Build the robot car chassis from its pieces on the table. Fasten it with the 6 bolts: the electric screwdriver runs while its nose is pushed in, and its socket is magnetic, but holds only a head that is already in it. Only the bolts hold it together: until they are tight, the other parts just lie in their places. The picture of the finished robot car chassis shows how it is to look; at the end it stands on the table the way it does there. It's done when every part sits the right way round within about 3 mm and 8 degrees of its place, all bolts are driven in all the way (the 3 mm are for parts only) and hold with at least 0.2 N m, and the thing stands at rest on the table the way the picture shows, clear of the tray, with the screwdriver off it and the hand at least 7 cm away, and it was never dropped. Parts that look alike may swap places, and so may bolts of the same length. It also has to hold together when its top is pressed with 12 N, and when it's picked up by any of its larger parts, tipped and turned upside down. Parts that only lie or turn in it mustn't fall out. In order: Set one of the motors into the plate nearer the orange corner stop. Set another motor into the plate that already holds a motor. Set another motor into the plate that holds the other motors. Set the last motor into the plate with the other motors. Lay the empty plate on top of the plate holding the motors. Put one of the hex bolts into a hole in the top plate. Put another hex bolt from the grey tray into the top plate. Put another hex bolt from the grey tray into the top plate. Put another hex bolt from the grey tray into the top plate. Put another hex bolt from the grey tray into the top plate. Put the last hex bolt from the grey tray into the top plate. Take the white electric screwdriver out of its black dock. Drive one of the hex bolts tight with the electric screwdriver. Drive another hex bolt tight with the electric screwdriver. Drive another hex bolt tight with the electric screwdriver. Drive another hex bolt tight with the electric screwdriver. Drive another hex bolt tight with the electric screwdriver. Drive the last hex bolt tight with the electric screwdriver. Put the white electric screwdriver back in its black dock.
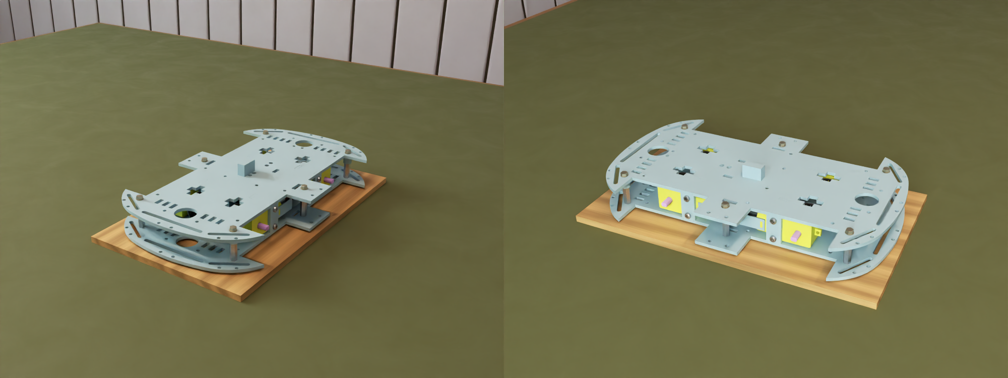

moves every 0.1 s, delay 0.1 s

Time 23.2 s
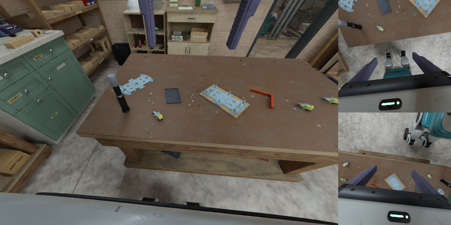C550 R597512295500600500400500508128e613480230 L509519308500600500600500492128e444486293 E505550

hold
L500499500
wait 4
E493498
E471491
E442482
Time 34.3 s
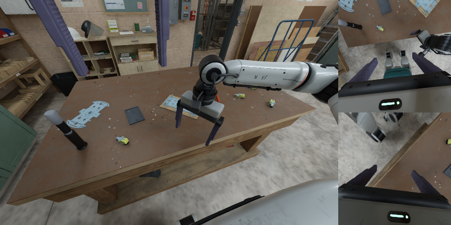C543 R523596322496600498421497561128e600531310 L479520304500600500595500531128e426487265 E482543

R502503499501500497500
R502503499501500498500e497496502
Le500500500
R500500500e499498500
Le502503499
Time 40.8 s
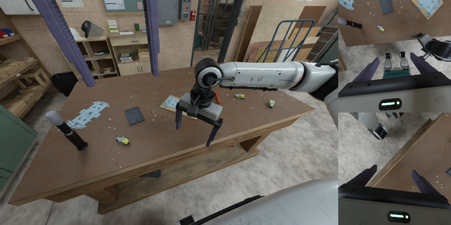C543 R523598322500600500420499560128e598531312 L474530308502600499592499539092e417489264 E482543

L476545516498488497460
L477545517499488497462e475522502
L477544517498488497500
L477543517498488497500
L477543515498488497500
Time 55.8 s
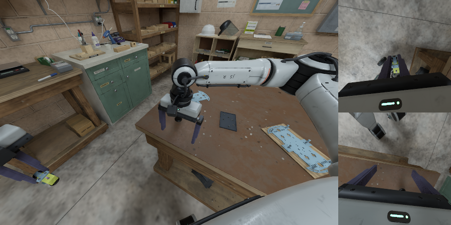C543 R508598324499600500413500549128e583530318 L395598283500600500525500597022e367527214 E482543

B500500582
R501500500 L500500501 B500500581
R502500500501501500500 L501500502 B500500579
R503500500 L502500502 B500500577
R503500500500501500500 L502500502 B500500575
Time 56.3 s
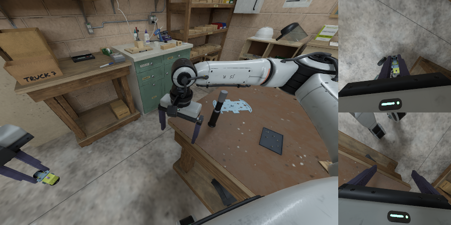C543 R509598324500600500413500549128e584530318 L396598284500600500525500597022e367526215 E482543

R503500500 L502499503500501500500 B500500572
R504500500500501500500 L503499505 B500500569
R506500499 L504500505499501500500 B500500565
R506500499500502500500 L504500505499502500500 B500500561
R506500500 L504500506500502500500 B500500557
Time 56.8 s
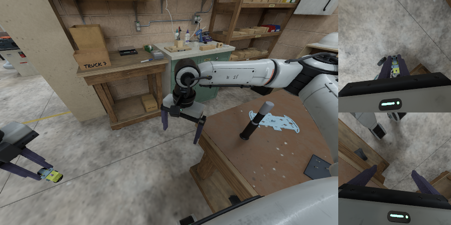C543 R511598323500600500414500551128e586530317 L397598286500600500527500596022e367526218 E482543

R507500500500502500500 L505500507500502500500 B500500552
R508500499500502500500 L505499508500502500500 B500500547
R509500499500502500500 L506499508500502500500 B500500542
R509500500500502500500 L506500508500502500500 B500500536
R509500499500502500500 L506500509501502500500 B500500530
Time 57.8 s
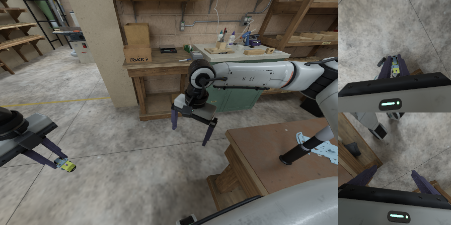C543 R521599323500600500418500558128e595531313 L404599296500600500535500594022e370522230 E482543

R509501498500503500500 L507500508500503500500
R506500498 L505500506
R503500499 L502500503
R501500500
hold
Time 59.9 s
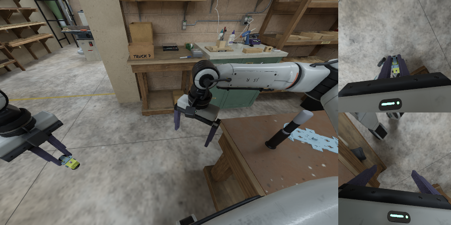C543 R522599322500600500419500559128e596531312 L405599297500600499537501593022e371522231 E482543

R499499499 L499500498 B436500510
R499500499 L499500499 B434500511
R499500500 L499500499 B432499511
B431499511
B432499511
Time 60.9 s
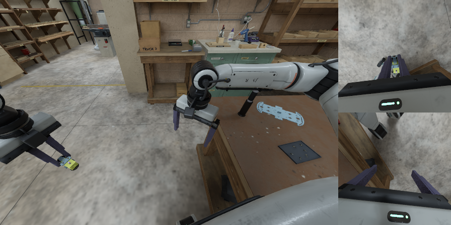C543 R521599322500600501419500558128e596531313 L405599297500600500536500593022e371523231 E482543

R502500501 L502500502499501500500 B458500507
R502500501499501500500 L502500503 B465500505
R502500500 L502500503 B472500504
R503501500 L502500502 B480500503
L501500502 B488500502
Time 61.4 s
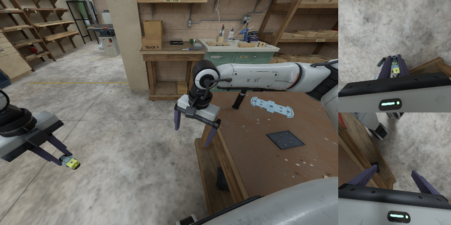C543 R523599322500600500419500559128e597531313 L406599298500600500537500593022e371522232 E482543

R502501501500501500500 L501501503500501500500
R502500500 L502501504 B500500496
R505500500500501500500 L505500506500501500500 B501500488
R510500499500502500500 L508499508500502500500 B500500481
R512500498500503500500 L509499510500503500500 B500500474
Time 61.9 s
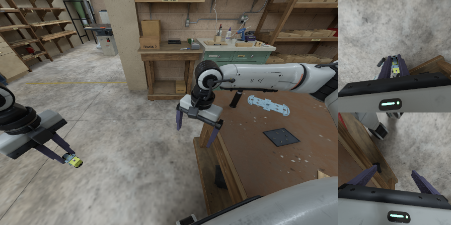C543 R526599322500600500421500561128e600531311 L408599300500600500539500592022e372522235 E482543

R512500497500503500500 L509499510500504500500 B500500467
R511500497500503500500 L509500510500503500500 B500500460
R511500497500503500500 L510500509501503500500 B499500454
R511500498500503500500 L509500509501503500500 B499500449
R510500497500503500500 L508499509500502500500 B500500444
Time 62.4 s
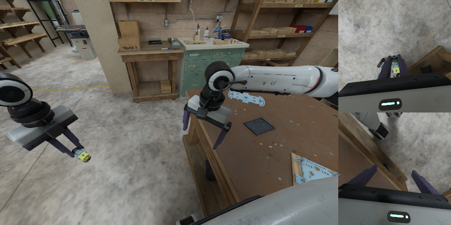C543 R532599320500600501425499566128e606532307 L413599306500600500545500589022e375522242 E482543

R509500497500503500500 L508499508500502500500 B500500438
R509500498 L508500507500503500500 B500500434
R508500498500502500500 L508500506 B500500430
R507500498 L507500506501502500500 B500500426
R506500498499502500500 L506500506501502500500 B500500423
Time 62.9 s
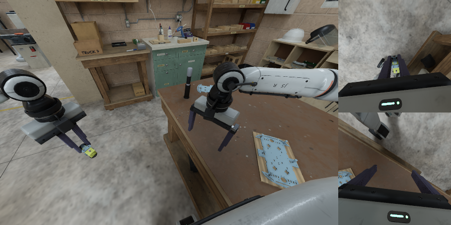C543 R536599319500600501427499569128e610532303 L417599309500600500548500587022e378521246 E482543

R505500498 L505499504 B500500421
R504500498500501500500 L503500503500501500500 B500500420
R503500499 L502500502 B500500419
R502500500500501500500 L502500502500501500500 B500500418
R502500499 B500500419
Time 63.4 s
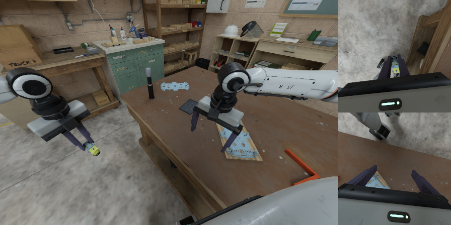C543 R538599318499600500429499570128e612533301 L419599311500600500550500586022e379521249 E482543

R501500499 B500500420
R499500500 L500499499 B500500421
R498500501 L499499498 B500500423
R497500501500499499500 L497500498500499500500 B500500426
R496499501 L496500497e498497495 B500500430
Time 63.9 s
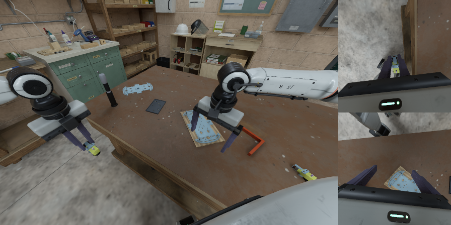C543 R538599319500600500429500570128e611533302 L419599311500600500550500587022e379521248 E482543

R495500501500499500500 L495500495500498500500 B500500434
R494500502500498500500 L495499495 B500500438
R493500502500498500500 L494499495500498500500 B500500443
R492500502500498500500 L493500494 B500500448
R492500502500498500500 L492500493500498499500 B500500454
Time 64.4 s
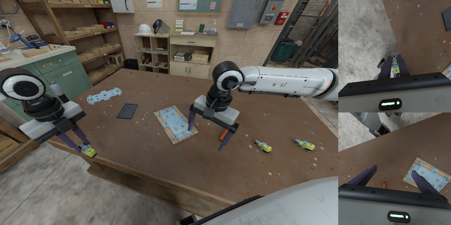C543 R534599319500600500427500568128e608532305 L415598308500600500547501588022e377521245 E482543

R491500503500497500500e492495506 L492500492500497499500 B500500461
R490500503500497500500 L491500491500497500500 B500500467
R490499502500497500500 L491500490500497500500 B500500474
R489499502500497500500 L491500490500497500500 B500500481
R488500502500497500500 L490500490500497500500e495498489 B500500488
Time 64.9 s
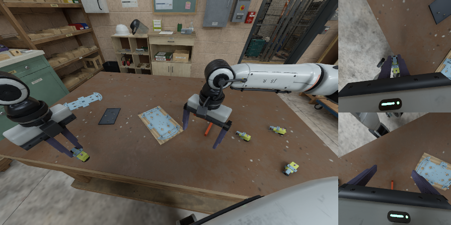C543 R529598321500600500423500564128e603530308 L411598303500600500542500591022e374521238 E482543

R488500502500497500500 L490500490500497500500 B500500495
R489500502500497500500 L491500491500497500500
R492500502 L493500492
R495500501501499500500 L496499495500499500500
hold
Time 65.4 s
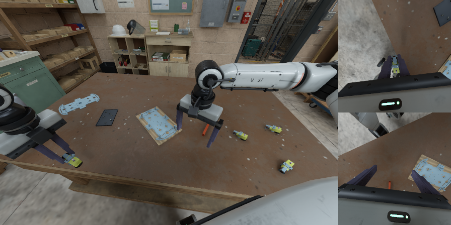C543 R524599322500600500420500560128e598530311 L407599299500600500538500592022e371522233 E482543

R499500500
L500500500
hold
L500500499
hold
hold
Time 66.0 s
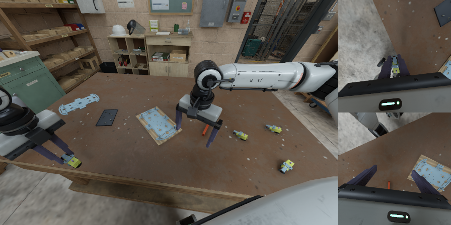C543 R524599322500600501420500560128e598530312 L406599298500600500538500592022e371522233 E482543

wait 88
R499500500500500500460
R494501501499498502460 L505499503500505499500
R486502503498495504460 L511498506501511497500
R476503504497492507500 L518497509503518495500
R467504505496490510460 L523496510504525494500
R461505506496489512460 L527495512505528493500
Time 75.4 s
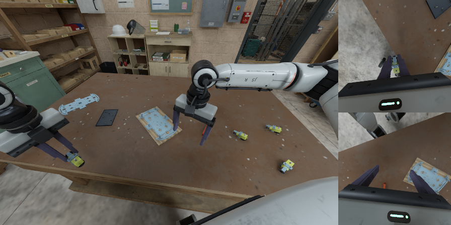C543 R515600323492600497415495553092e594533314 L412598301506600502557495582022e372523235 E482543

R457505506496488513471 L527495514505528493500
R457505506497487513500 L527495514506528494500e505500511
R458505507498487514500 L527495514507528494500
R458505506498487514500e483512506 L528494513509528494500
R458503506498488515500 L528495512509528494500
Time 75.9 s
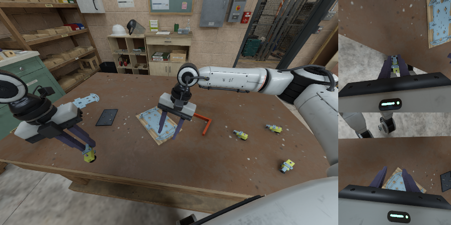C543 R492602327470594485408476532056e583539319 L427595309520598507590479539022e374523241 E482543

R459503505499489515500 L529495512510528494500
R459505506500489515500 L529495512511528495500
R459504507500489516500 L529493513512528495500
R459503507501489516500 L529493513512527495500
R458503507502490516500 L528494512513526496500
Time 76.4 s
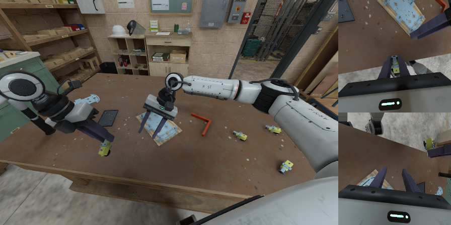C543 R469606330450582474414451512056e571551320 L444593316535593511593468482022e377529248 E482543

R458503507502490516500 L527494512514526496500
R462503507502491515500 L527494512515526496500
R467503507502493514500 L527494513515526496500
R474502505502495511500 L528494512516525497500
R482501503502496508500 L528494512517524497500e507507510
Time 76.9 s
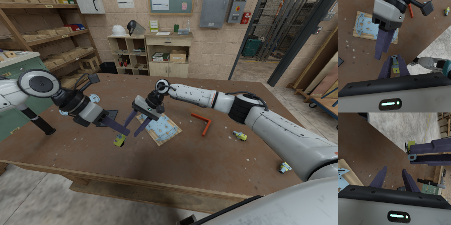C543 R448608334434567466430429497056e557561319 L459590323548586515568474432022e381535254 E482543

R490501501 L526494512518523497500
L525494512517522497500
L520496510514517498500
L514497507510512499500
L508498503506506499500
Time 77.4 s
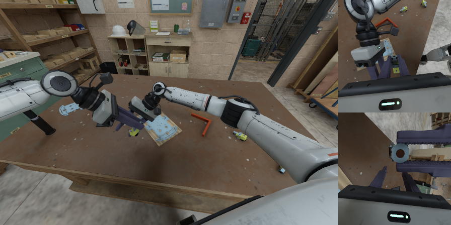C543 R444608334431564465434425494056e555562319 L472587329558579519535496406022e385539259 E482543

L503499501502502500500
hold
hold
hold
hold
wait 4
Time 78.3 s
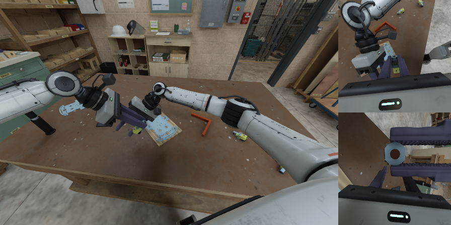C543 R444608334431564465434425494056e555562319 L474587330559578519532499405022e385539259 E482543

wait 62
R502497502 L499500500498498499500
R508492505 L498501501495493498500
R515485508 L497503502491488496500
R523479512 L497505502486483494500
R527475515 L496507503483479492500
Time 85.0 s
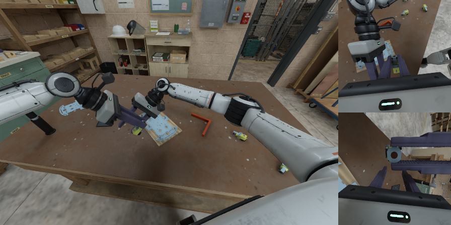C543 R449603337431564465434425494056e557561319 L473588330560578519544488411022e385540259 E482543

R530473515 L496507504483478492500
R530472514 L495506503482478492500
R529471515 L495506503482478492500e498499498
R529472513 L495506504481478492500
R531473508502499500500 L495506504481478492500
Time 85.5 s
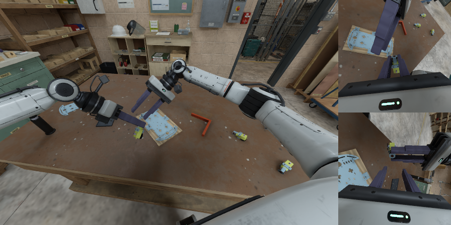C543 R467586346431564466434425494056e570552321 L470592332564574519572450452022e384541257 E482543

R530479497505499500500 L496506503481479493500
R525490480507500500500 L496506502481479492500
R517500468508500500500e539497488 L495505503481479492500
R508507463509499499500 L495505503481480493500
R503509467507499499500 L496505502484484494500
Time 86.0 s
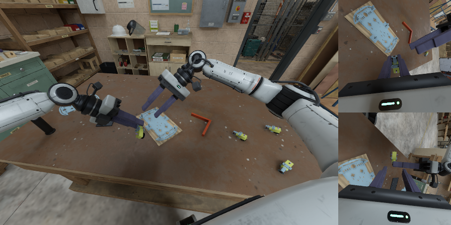C543 R479581337431568474434427484056e586549317 L467595334567571519573432500022e383542257 E482543

R502508476505499500500 L497504502488488495500e500498500
R501505486503499500500 L498503502493492497500
R500502494 L499501501497497499500
hold
R500500500 L500500500500500500500
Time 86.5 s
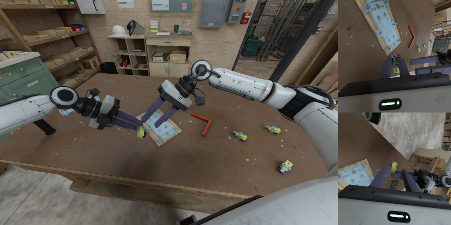C543 R479585327432570478433429479056e593550313 L466597334569570518567429523022e383543257 E482543

hold
hold
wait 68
R499501499
R494507498
R489513496500501500500
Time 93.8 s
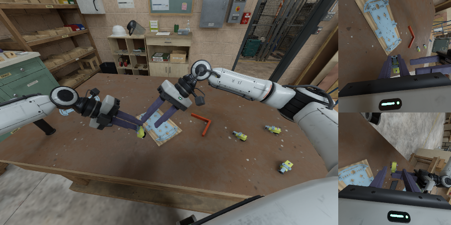C543 R478586327432570478433429478056e592550314 L466597334569570519567429522022e383543257 E482543

R485517495
R483519494
R485517496
R488513496
R490510497
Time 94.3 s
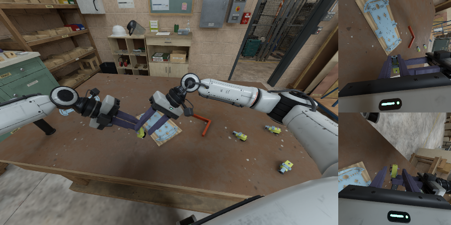C543 R470595324432570478433429479056e587555315 L466597334569570519567429522022e383542257 E482543

R492508497500501500460
R495505499500501500460
R498502499500500500460
hold
R500499500500500500464
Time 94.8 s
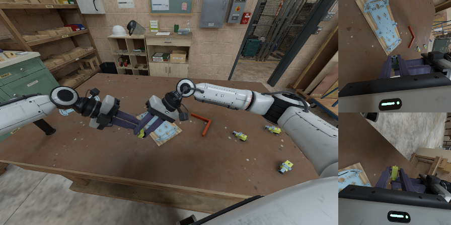C543 R468597324432570479433429480036e585556316 L466597334569570519567429522022e383543257 E482543

hold
L500500500500500500522
hold
hold
hold
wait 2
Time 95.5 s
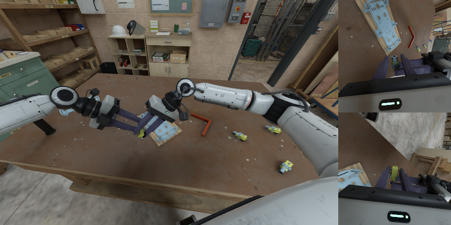C543 R468597324432570479433429480036e585556316 L466597334569570519567429522044e383543257 E482543

R501501501 L499498500
R507508504501499498500 L492491498
R513516510503498495500 L483484495
R515520519508495488500 L470482488499500504500
R514521527512492481500 L460484481498500509500
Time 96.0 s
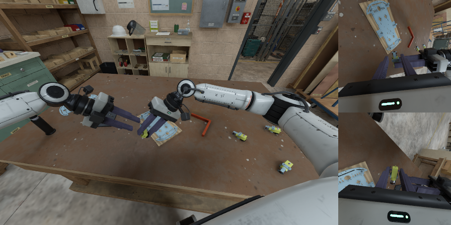C543 R472603328440577480428437473036e583555316 L459591332567572518568431523044e380540252 E482543

R513520532514491477500 L454495476496500514500e487479479
R513519533514490476500 L453507472494500518500
R513518533513489475500 L453512470494500520500
R512518532512489476500 L453513469494501521500
R509519526509491481500 L452513469493501521500e495485486
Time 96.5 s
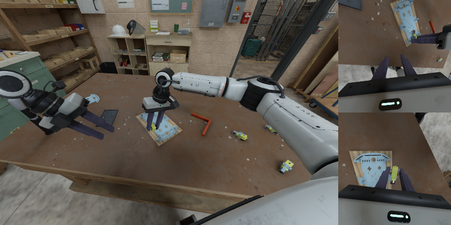C543 R479612344478597492417477448036e566547322 L435592318543589513585455528044e374531243 E482543

R507520519506494487500 L452512470494500521500
R505520512504496491500 L453512469494500521500
R503518506503497494500 L456513470494500520500
R502518503502498497500 L465510477495500516500
R502516502501499499500 L476506485497500511500e498495495
